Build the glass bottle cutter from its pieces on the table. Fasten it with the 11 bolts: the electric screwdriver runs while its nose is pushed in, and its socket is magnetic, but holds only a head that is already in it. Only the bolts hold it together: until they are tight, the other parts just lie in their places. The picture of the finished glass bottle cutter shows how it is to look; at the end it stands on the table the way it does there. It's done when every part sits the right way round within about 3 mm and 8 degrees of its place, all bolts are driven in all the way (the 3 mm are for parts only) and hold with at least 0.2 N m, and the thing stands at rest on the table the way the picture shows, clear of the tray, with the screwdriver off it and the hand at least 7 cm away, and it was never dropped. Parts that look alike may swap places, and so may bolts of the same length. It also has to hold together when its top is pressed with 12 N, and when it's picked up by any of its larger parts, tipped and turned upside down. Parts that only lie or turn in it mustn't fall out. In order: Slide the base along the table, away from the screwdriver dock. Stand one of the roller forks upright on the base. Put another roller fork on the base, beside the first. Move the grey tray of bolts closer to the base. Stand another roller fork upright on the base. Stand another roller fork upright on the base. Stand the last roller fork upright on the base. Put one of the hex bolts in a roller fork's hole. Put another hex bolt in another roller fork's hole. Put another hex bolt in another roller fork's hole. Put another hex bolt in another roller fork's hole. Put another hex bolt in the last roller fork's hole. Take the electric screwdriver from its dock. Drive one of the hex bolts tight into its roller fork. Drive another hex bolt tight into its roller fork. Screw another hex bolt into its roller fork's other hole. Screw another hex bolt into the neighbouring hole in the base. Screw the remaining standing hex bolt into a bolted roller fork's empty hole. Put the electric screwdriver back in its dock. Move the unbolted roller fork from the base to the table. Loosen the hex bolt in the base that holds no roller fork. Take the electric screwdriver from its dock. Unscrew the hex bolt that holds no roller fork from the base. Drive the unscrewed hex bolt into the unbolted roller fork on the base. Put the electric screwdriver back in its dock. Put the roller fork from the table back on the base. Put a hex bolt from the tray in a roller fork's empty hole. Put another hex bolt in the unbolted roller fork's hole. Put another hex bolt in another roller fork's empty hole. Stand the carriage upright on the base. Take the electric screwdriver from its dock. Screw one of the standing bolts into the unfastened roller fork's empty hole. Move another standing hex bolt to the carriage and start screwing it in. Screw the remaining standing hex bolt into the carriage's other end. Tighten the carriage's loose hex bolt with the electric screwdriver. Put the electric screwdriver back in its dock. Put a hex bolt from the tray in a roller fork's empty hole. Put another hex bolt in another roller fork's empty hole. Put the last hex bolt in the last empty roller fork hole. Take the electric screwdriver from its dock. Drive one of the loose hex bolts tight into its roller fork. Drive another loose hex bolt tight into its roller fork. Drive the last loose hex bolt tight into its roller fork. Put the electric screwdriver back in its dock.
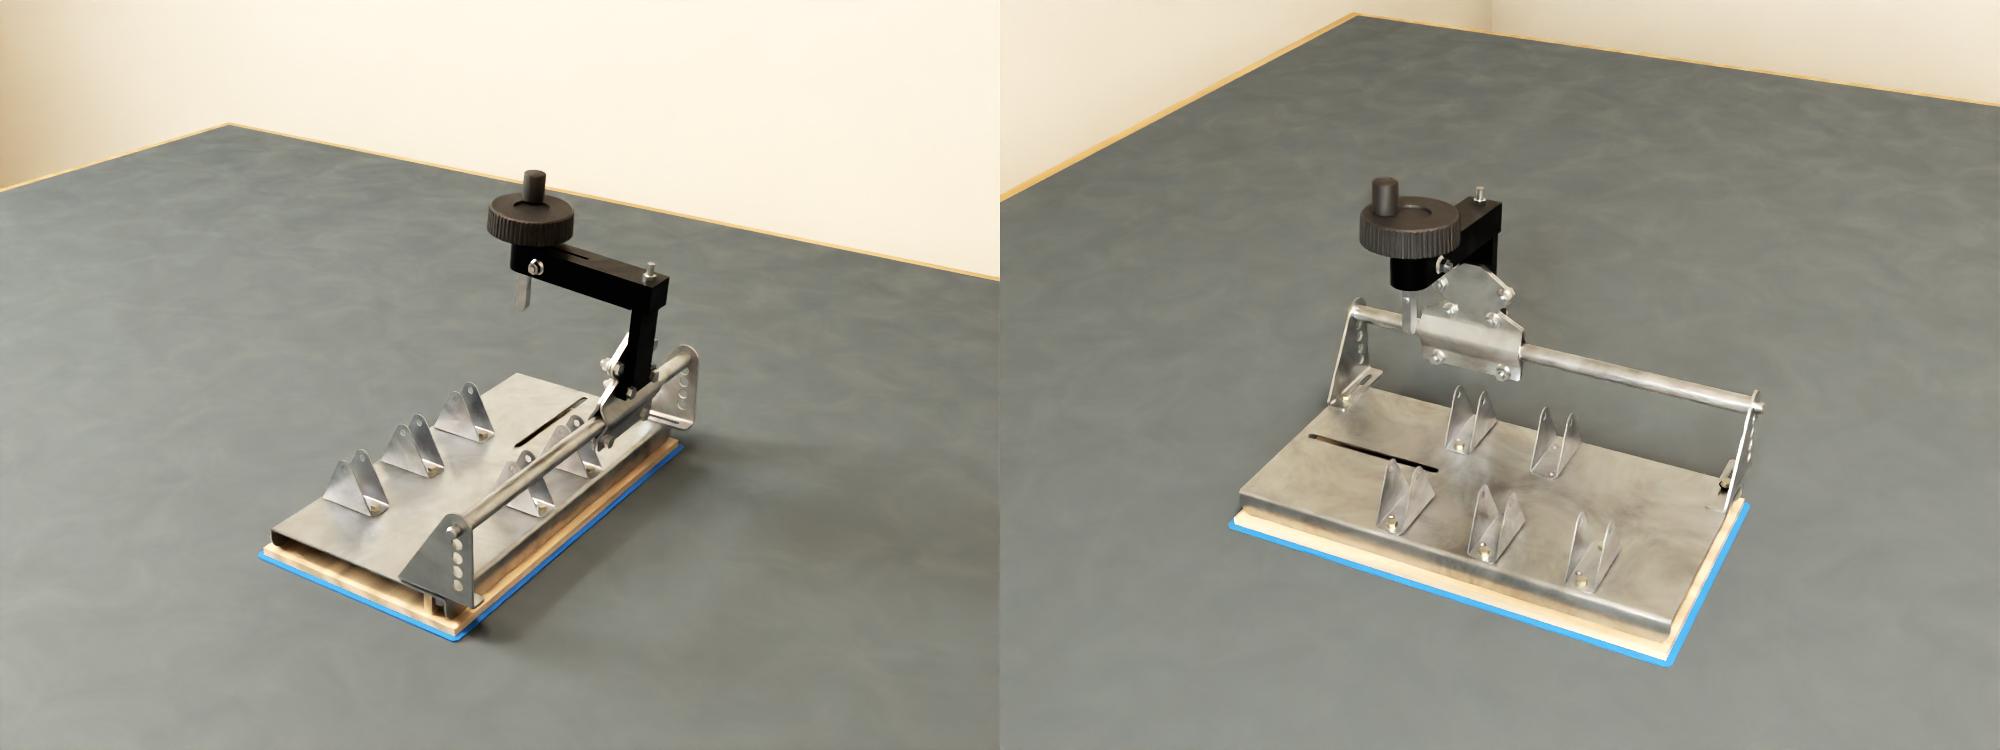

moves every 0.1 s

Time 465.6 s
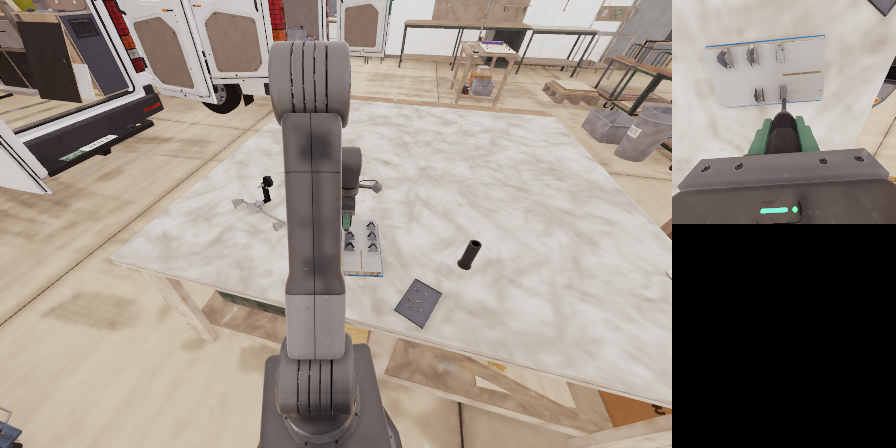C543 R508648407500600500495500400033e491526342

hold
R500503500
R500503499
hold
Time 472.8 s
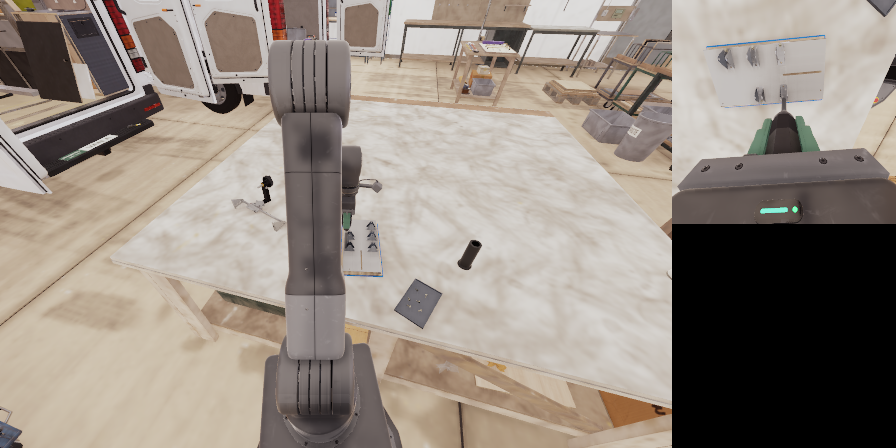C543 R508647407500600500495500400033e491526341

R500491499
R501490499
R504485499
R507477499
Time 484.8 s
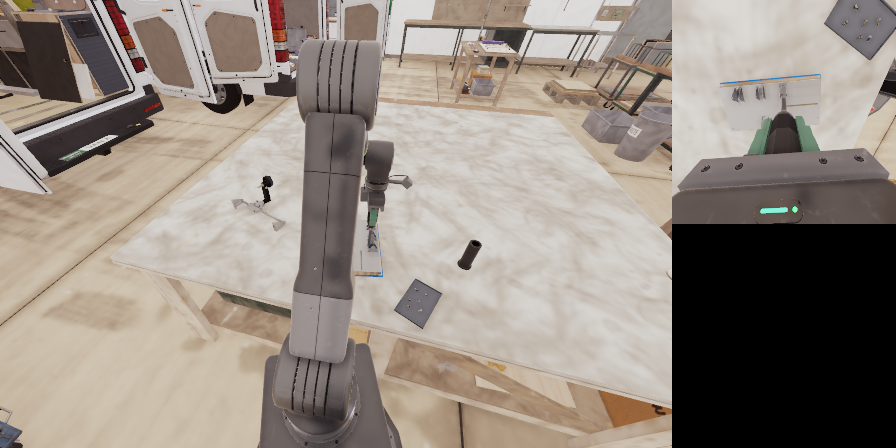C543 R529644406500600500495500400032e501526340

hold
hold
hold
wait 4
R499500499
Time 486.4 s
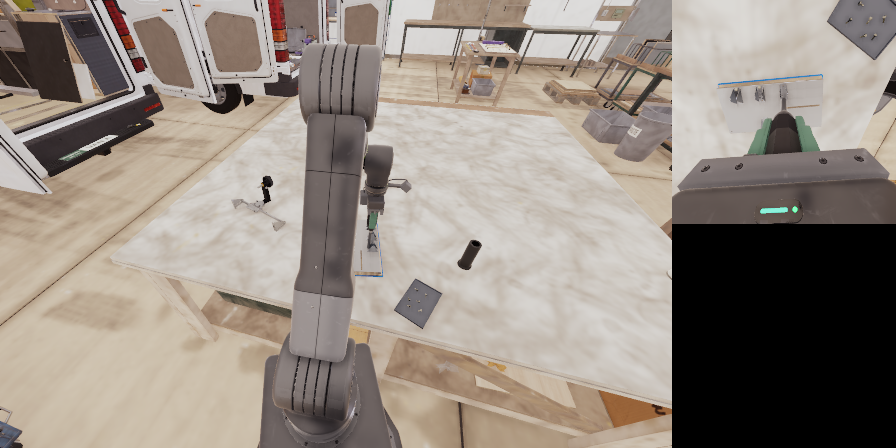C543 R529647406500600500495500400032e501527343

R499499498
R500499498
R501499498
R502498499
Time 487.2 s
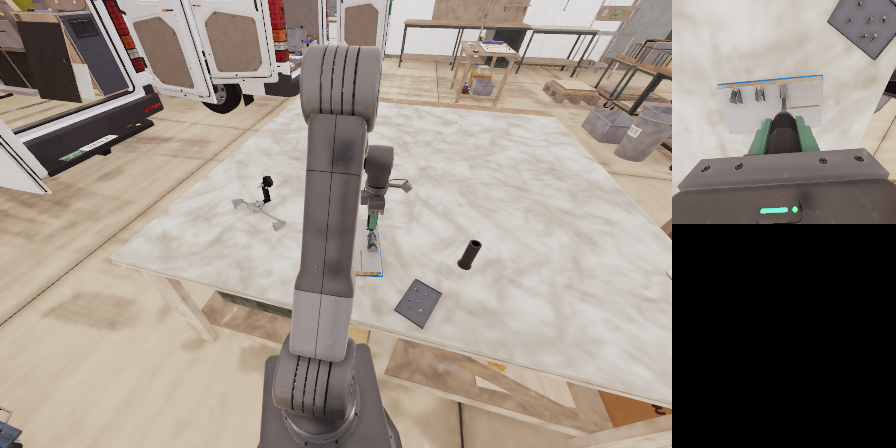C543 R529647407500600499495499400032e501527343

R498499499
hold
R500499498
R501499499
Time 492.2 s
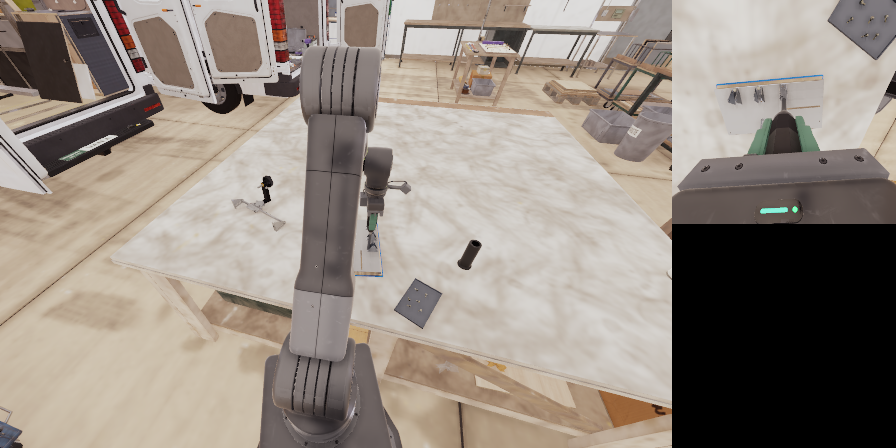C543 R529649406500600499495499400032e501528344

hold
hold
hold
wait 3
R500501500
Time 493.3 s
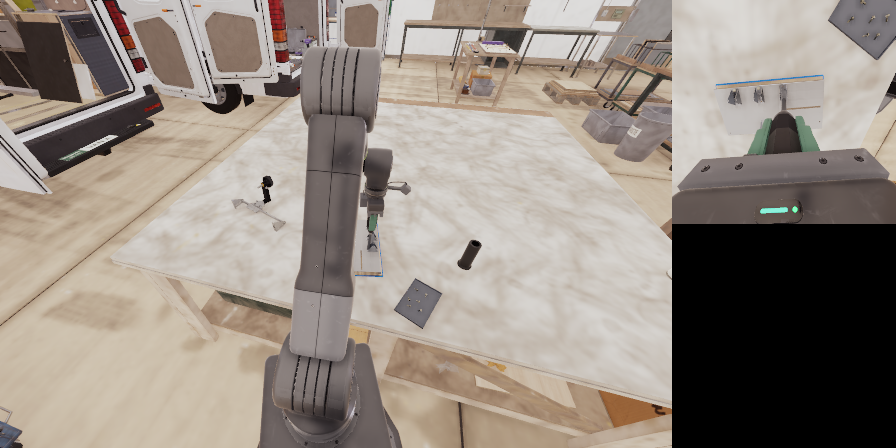C543 R529649406500600500495500400032e501528344

hold
hold
hold
hold
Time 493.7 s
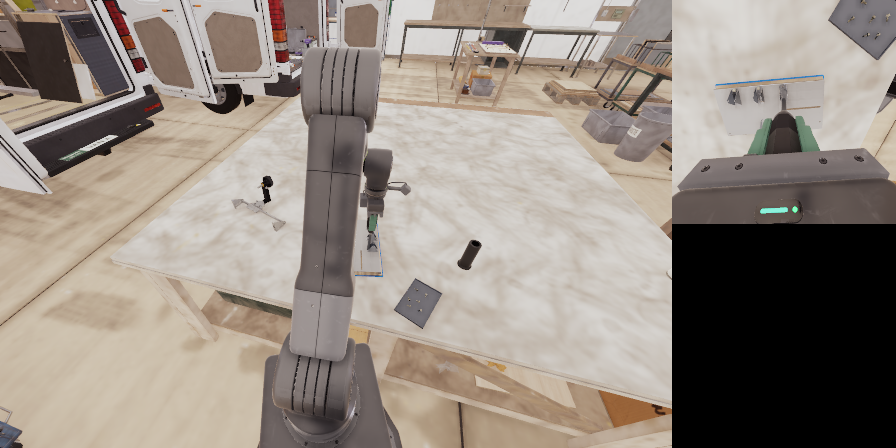C543 R529649406500600500495500400032e501528345

R500503499
hold
hold
hold
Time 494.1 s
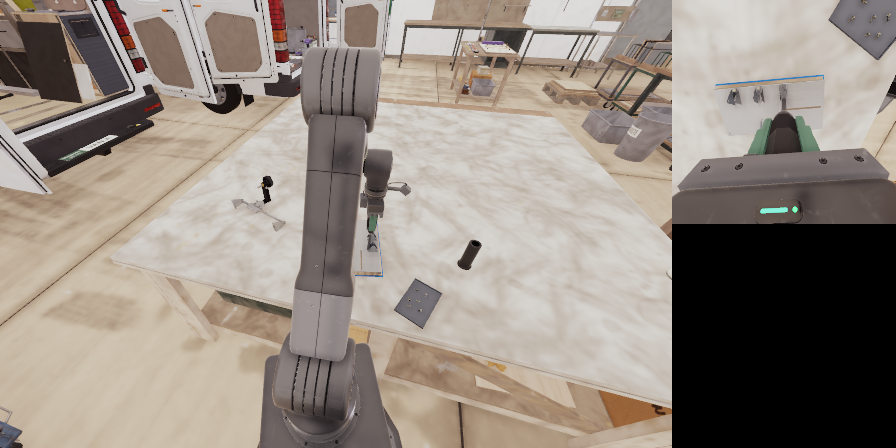C543 R529650406500600500495500400032e501528344

hold
hold
R500503499
hold
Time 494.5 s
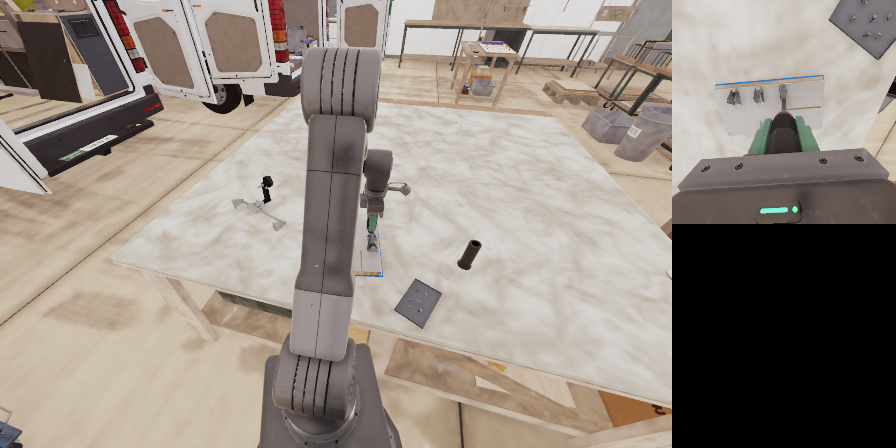C543 R529650406500600500495500400032e501528344

hold
hold
hold
hold
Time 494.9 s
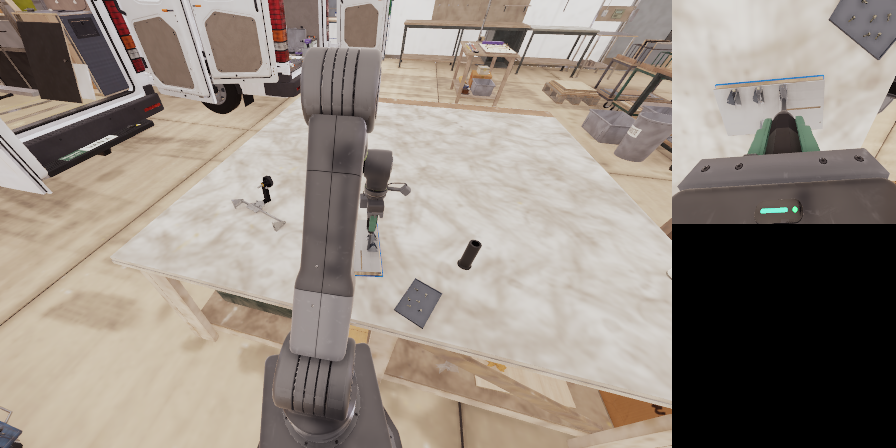C543 R529650406500600500495500400032e501528344

hold
R499503499
hold
hold
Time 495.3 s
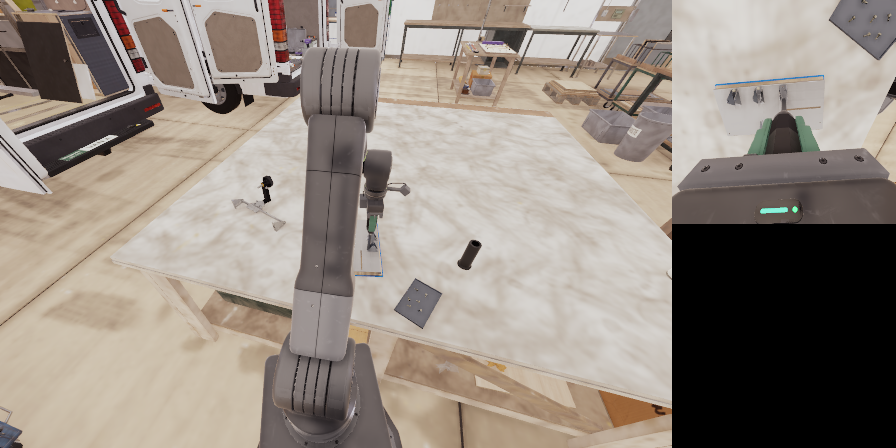C543 R529650406501600500495500400032e501528345

R500502499
R500501499
R500499499
hold
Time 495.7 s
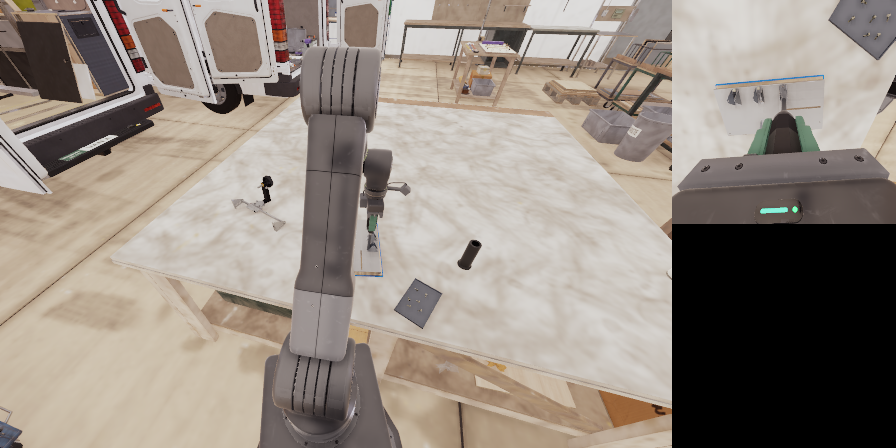C543 R529650406500600500495500400032e501528344

R500500499
hold
hold
hold
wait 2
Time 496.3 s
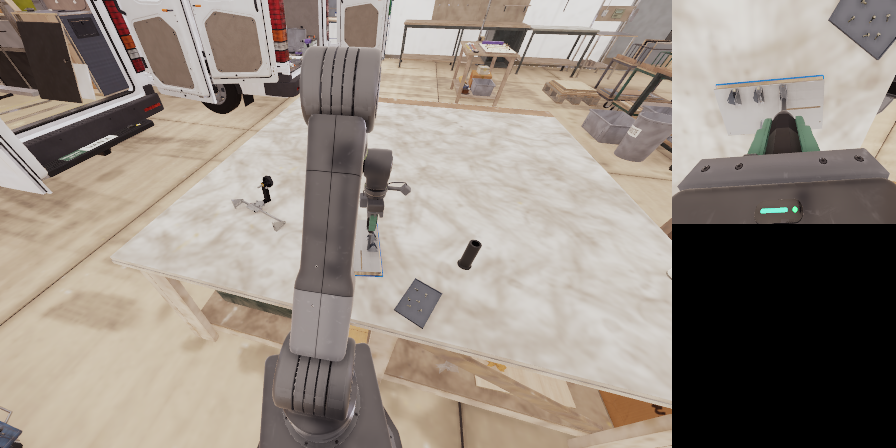C543 R529649406500600500495500400032e501528344

hold
hold
hold
hold
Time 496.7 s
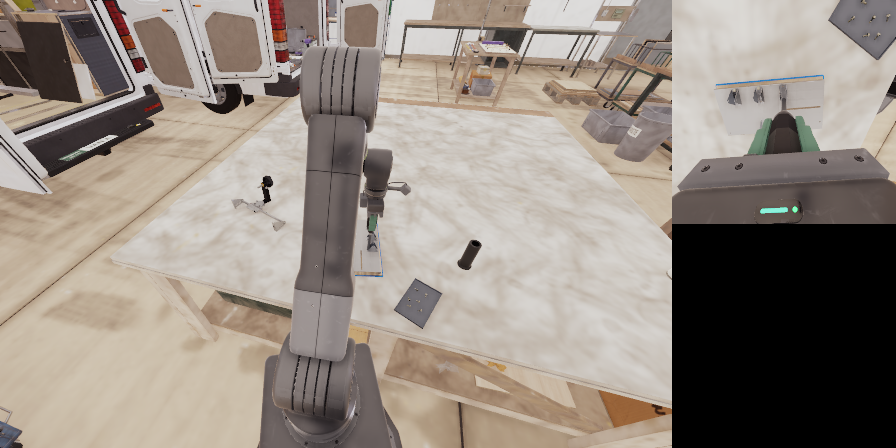C543 R529649406500600500495500400032e501528344

hold
hold
hold
hold
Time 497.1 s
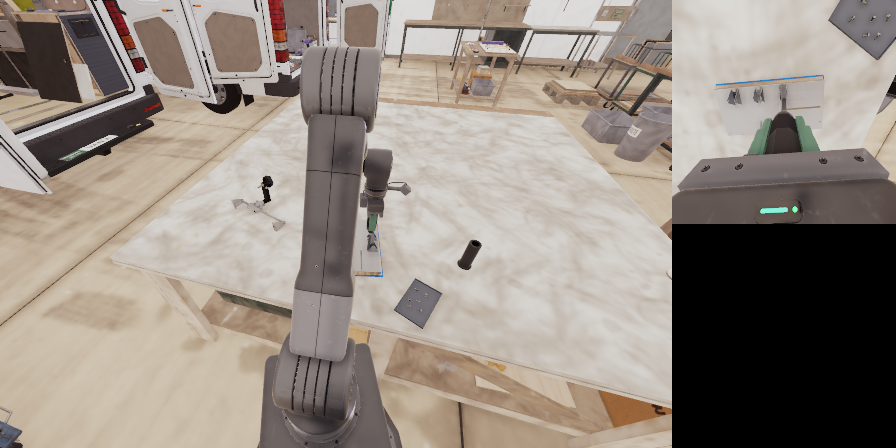C543 R529649406500600500495500400032e501528344

hold
hold
hold
hold
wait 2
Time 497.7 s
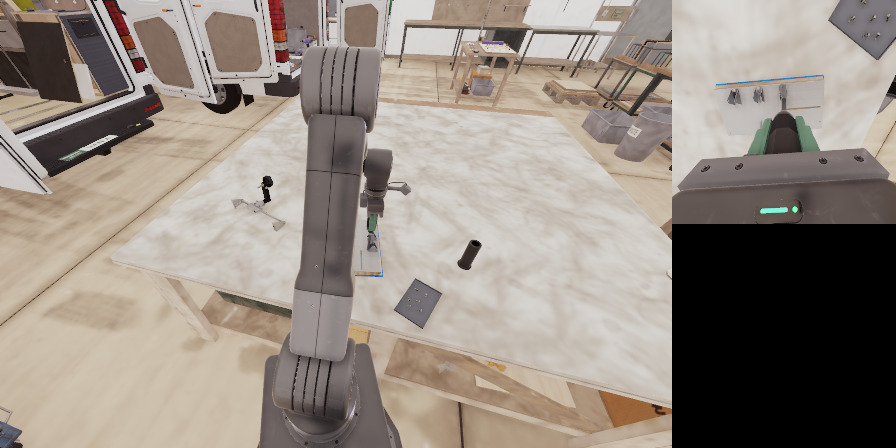C543 R529649406500600500495500400032e501528344

hold
hold
hold
hold
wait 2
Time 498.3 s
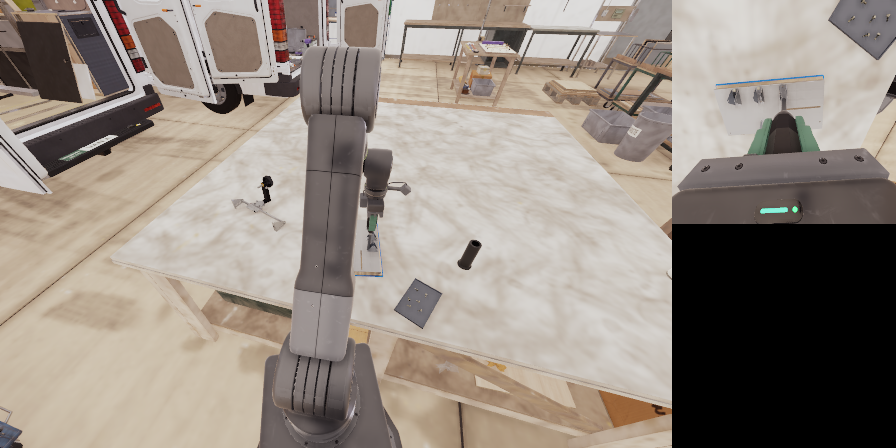C543 R529649406500600500495500400032e501528344

hold
hold
hold
hold
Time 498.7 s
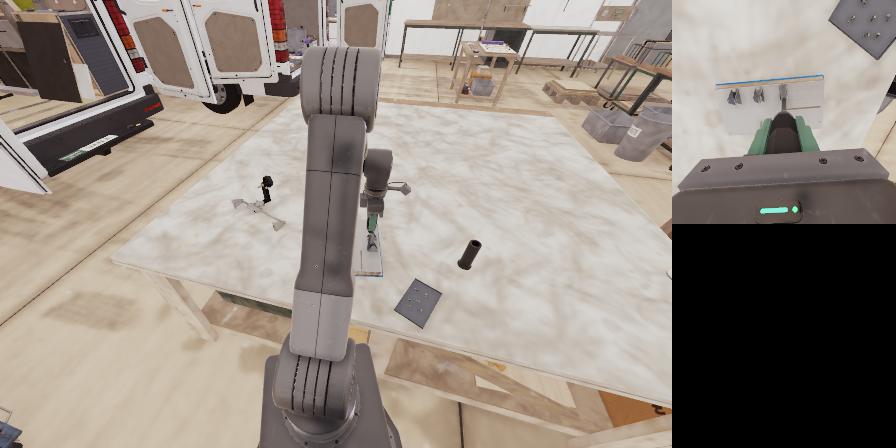C543 R529649406500600500495500400032e501528344

hold
hold
hold
hold
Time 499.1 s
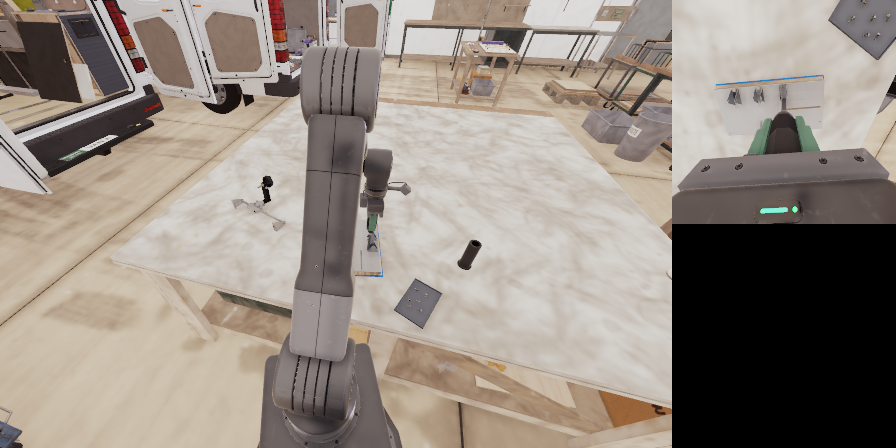C543 R529649406500600500495500400032e501528344

hold
hold
hold
hold
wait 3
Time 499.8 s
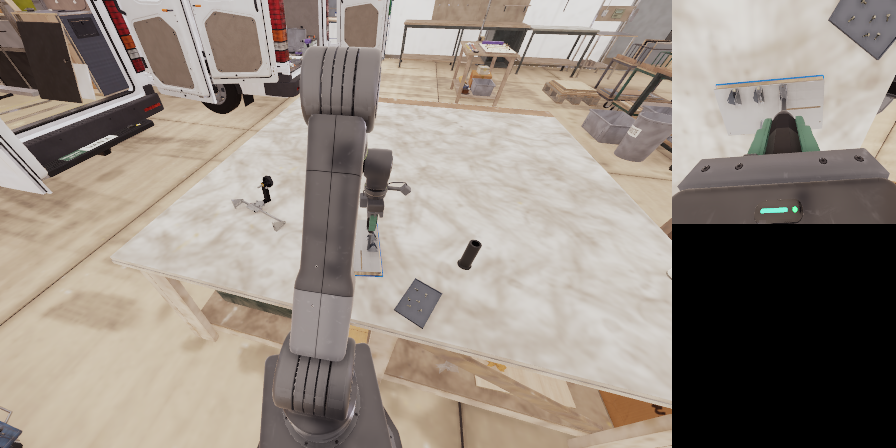C543 R529649406500600500495500400032e501528344

hold
hold
hold
hold
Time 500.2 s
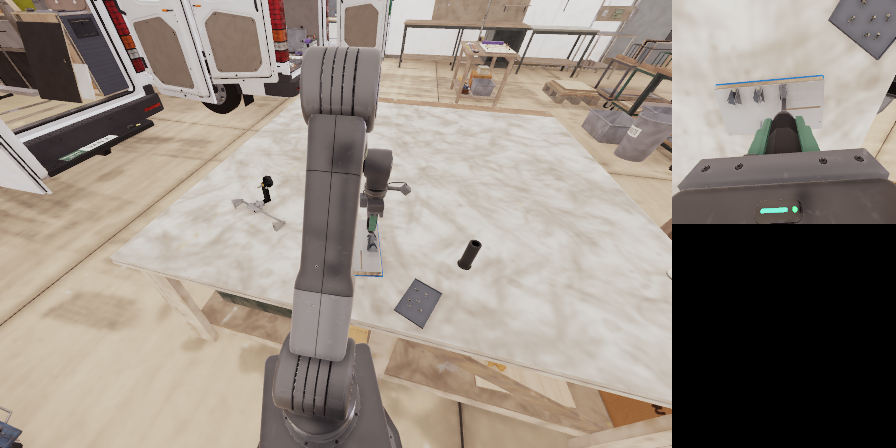C543 R529649406500600500495500400032e501528344

hold
hold
hold
hold
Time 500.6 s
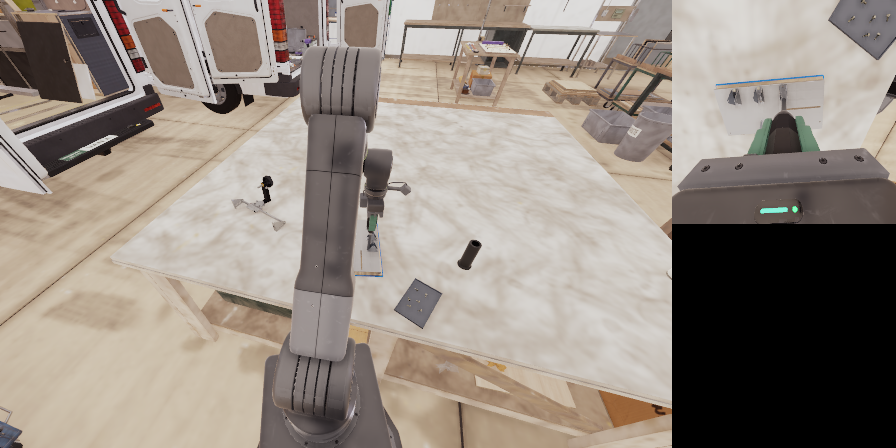C543 R529649406500600500495500400032e501528344

hold
hold
R499500500
R499498500
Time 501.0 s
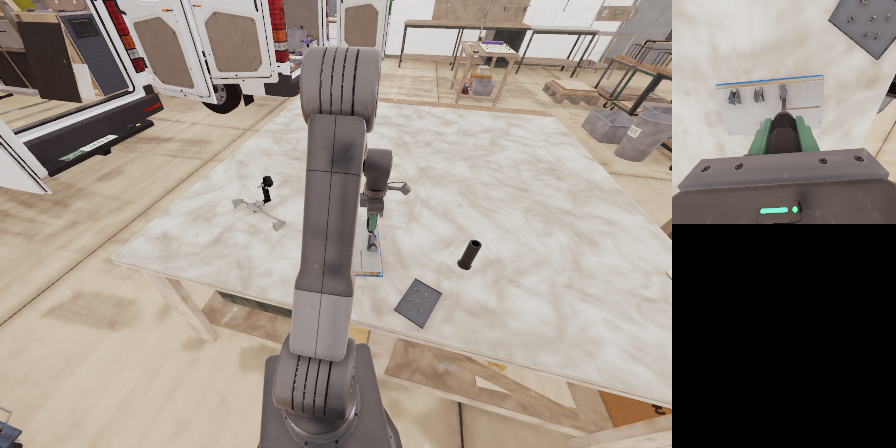C543 R529649406501600500495500400032e501528344

hold
R500496499
R500494499
R500491499
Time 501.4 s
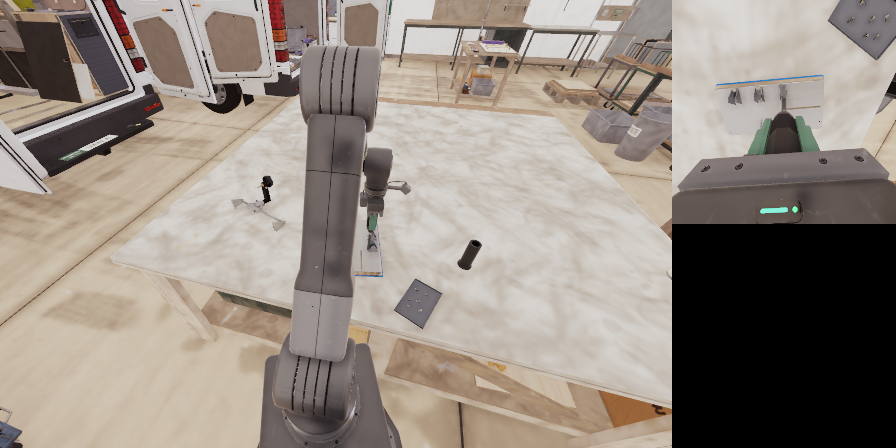C543 R529648406500600500495500400032e501527343

R500489499
R500490499
R500490500
R501484502
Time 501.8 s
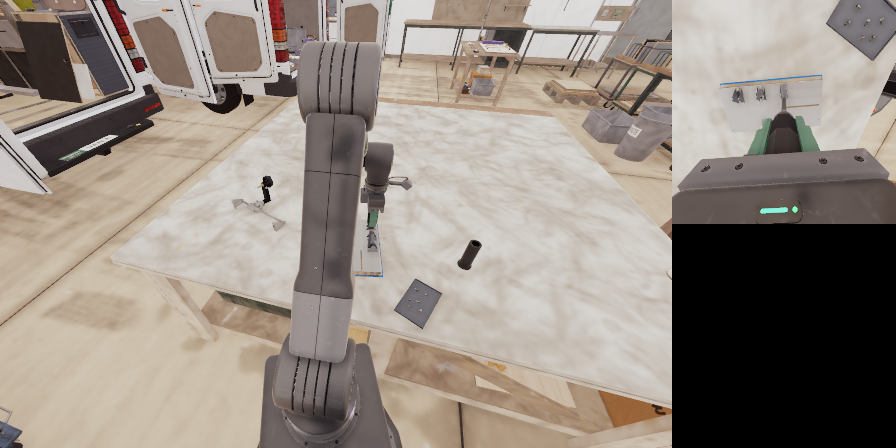C543 R529644406501600500495500400032e501526341

R501476503
R503469506
R505465509
R508472513
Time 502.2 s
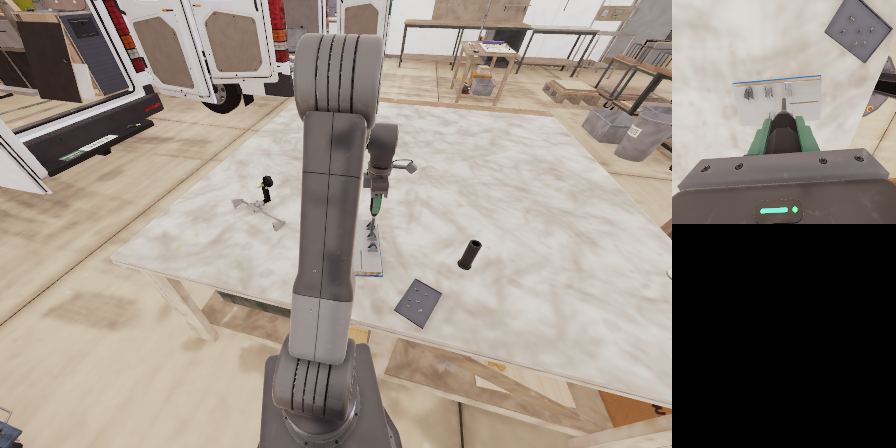C543 R531631410501600500495500400032e500524337

R509484516
R510502518
R510516517
R508525513
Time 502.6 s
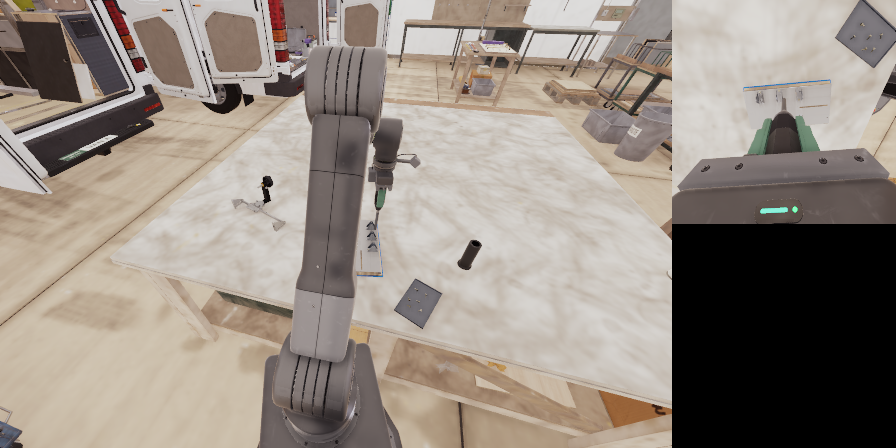C543 R535635417500600500495500400032e503528343

R505527509
R503521505
R501512502
R500504500
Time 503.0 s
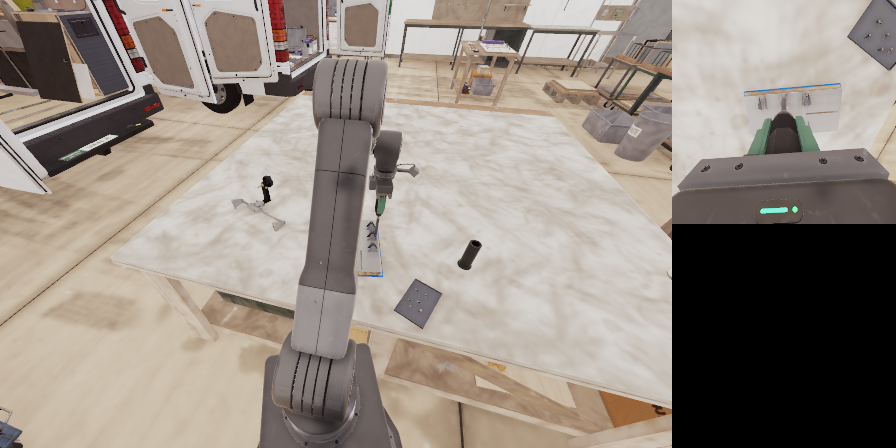C543 R537643420501600500495500400032e505532349

R499500499
hold
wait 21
R500500499
R500502499
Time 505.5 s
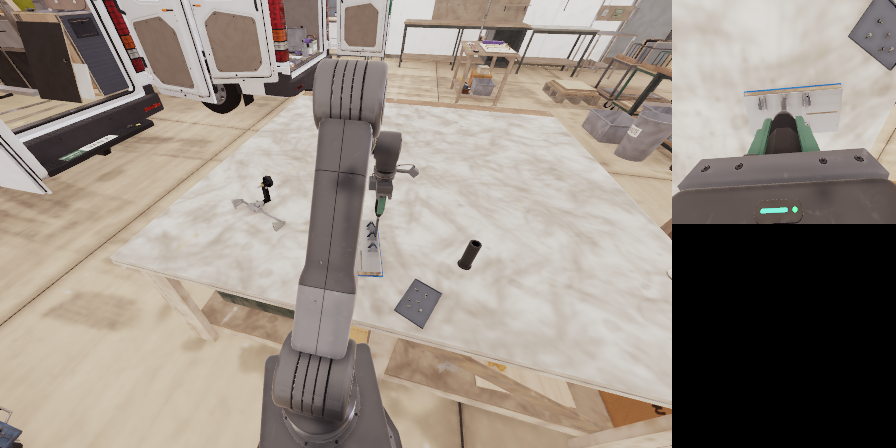C543 R537643420501600500495500400032e505532350

R501506498
R501508498
R502507499
R501505500
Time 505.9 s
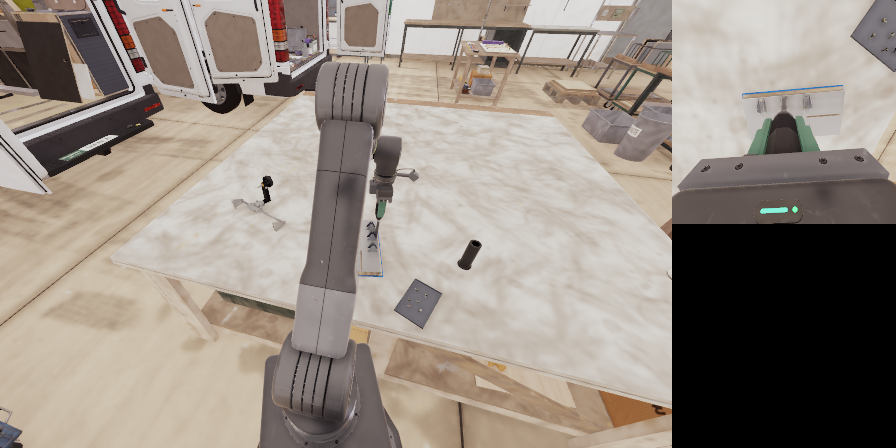C543 R538647420501600500495500400032e505534351

R500502499
R499500499
R500500499
R501500498
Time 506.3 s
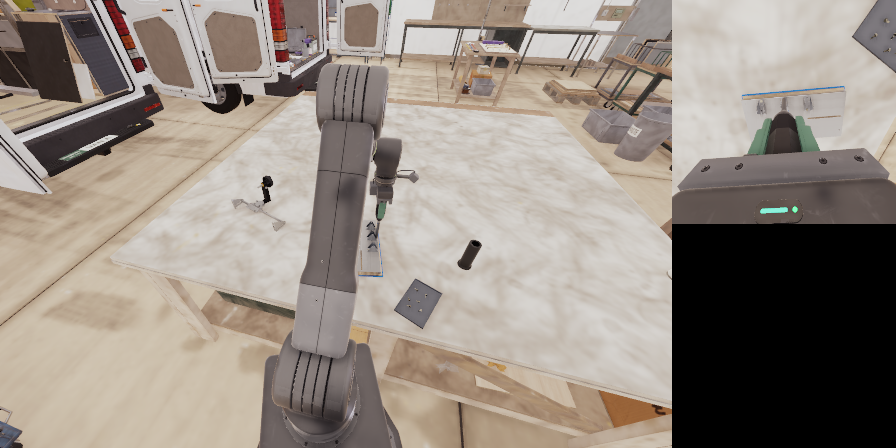C543 R538648420501600500495500400032e506534352

R501500498500500501500
R501500498500500501500
R507501498500500506500
R514501497501500512500
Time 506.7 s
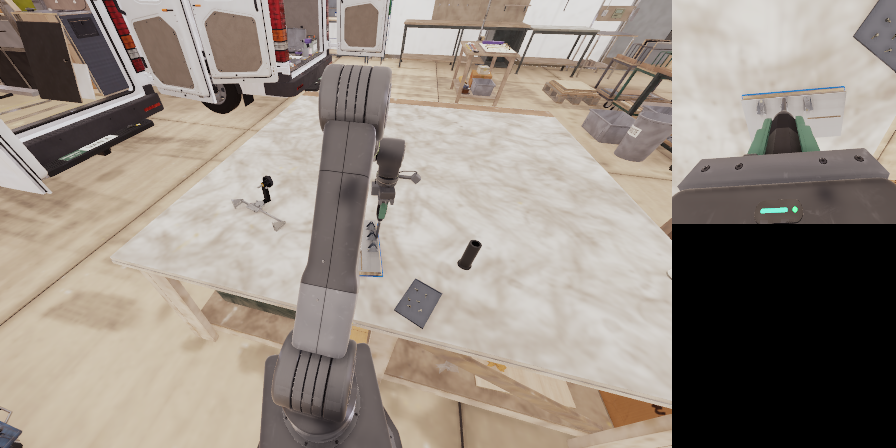C543 R539648420497600501495501400032e508535352

R519502497502500517500
R519502497503500517500
R518503497503500517500
R516503496503500516500
